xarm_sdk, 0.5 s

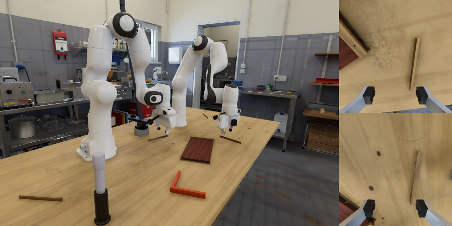R 191 -13 76, 0 0 -100, -97 24 0, 68. L 508 236 75, 0 0 -100, 20 98 0, 68. Camera 904 -931 464, -57 79 -23, 81 59 2
right.set_servo_cartesian([190.9, -12.6, 75.8, -179.9, 0.2, -104.2])
right.set_gripper_position(720)
left.set_servo_cartesian([508.1, 235.8, 74.8, -179.9, 0.0, 168.2])
left.set_gripper_position(725)

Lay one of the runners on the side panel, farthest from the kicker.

right.set_servo_cartesian([190.9, -12.7, 75.8, -179.9, 0.2, -104.2])
left.set_servo_cartesian([512.2, 257.9, 55.4, -179.9, 0.0, 168.2])
left.set_gripper_position(320)
